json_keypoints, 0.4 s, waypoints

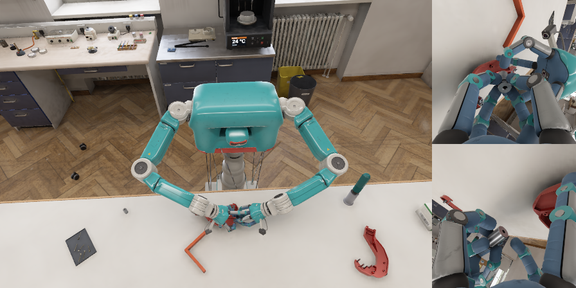R 468 -22 858, 0 70 -71, -100 0 0, 31, tips 0 -22 111, 90 0 114, 0 22 111, -94 0 111. L 469 -4 879, 0 -80 -60, 71 -43 56, 13, tips 0 14 123, 13 0 123, 0 -12 123, -13 0 123. Base. Camera 962 -74 1930, -67 -2 -74, 1 100 -4
{"right": {"points": [468.0, -106.7, 943.5, 493.5, -22.3, 858.2, 442.7, -22.2, 858.2], "thumb": [0.0, -22.3, 111.5], "index": [89.7, 0.0, 114.1], "middle": [0.0, 21.9, 111.4], "ring": [-93.6, 0.0, 111.0]}, "left": {"points": [469.7, 91.5, 951.2, 480.8, -11.2, 888.1, 457.8, 2.8, 869.7], "thumb": [0.0, 13.7, 123.0], "index": [13.3, 0.0, 122.6], "middle": [0.0, -12.3, 123.4], "ring": [-12.7, 0.0, 123.0]}, "base": [0.0, 0.0, 0.000]}

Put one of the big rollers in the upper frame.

{"right": {"points": [468.4, -129.3, 948.6, 493.8, -44.8, 863.3, 442.9, -44.7, 863.4], "thumb": [0.0, -22.2, 111.5], "index": [94.0, 0.0, 110.1], "middle": [0.0, 22.8, 111.4], "ring": [-96.5, 0.0, 108.1]}, "left": {"points": [469.7, 91.3, 951.1, 476.2, -8.8, 884.5, 462.1, -0.2, 873.2], "thumb": [0.0, 2.6, 117.3], "index": [-1.7, 0.0, 114.6], "middle": [0.0, 4.7, 114.2], "ring": [3.1, 0.0, 114.0]}}
